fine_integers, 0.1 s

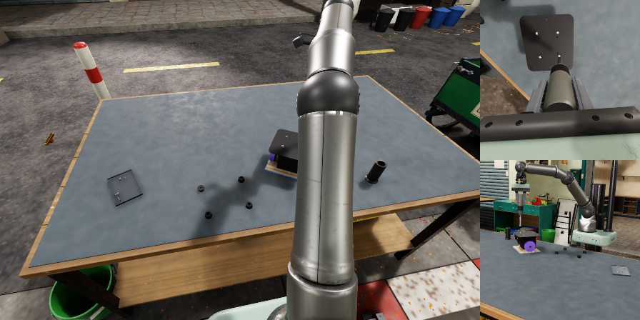R 630 -232 320, 1 0 -100, 87 -50 0, 36. Base. Camera 12 135 694, 69 -13 -71, -18 -98 0
63017,-23197,31963,27155,15746,76,3584,0,0,0

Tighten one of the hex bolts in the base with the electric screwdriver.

62917,-23179,31163,27153,15745,82,45,0,0,0
